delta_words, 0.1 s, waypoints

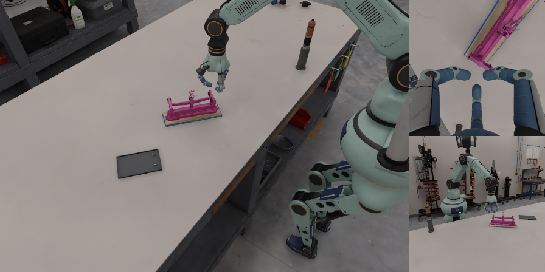R 38 717 934, -1 100 -1, -34 1 94, 26, tips 0 -21 133, 18 10 133, -18 10 132. Base. Camera 836, 0 73 69, 100 1 0

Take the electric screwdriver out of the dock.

R right 1 up 4 away 8 tipnear 1 tipleft 1 open 6t500498500i503501500m498501500 B500500500
